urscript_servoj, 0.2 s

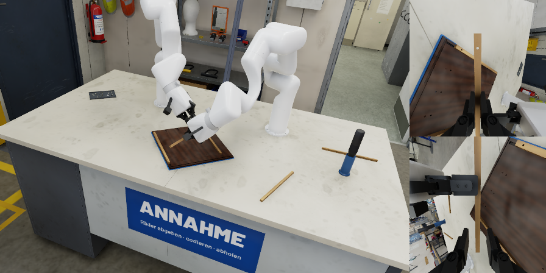R joints 86 -5 -49 144 85 23 -26, 418 -19 149, 18 68 -71, -19 -68 -71, 30. L joints 25 22 -5 112 58 59 -33, 510 13 129, -20 -68 -71, -19 -68 71, 8. Camera 1533 415 805, -81 -26 -52, -35 93 7
servoj([1.4943, -0.0909, -0.8565, 2.5164, 1.4764, 0.4022, -0.4505]) # right
rq_move(169) # right
servoj([0.4406, 0.3922, -0.0936, 1.9573, 1.0167, 1.0307, -0.5736]) # left
rq_move(232) # left

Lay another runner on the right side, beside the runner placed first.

servoj([1.3891, -0.2584, -0.8357, 2.5782, 1.1643, 0.3731, -0.2577]) # right
servoj([0.4556, 0.3921, -0.0958, 1.9553, 1.0011, 1.0173, -0.5266]) # left
rq_move(254) # left
